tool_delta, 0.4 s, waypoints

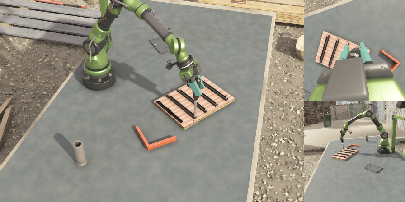R 179 1023 1227, 45 88 -16, -36 1 -93, 34. Camera 1203, -1 66 75, 100 2 0

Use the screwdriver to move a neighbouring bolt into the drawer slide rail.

R496501504500500500466
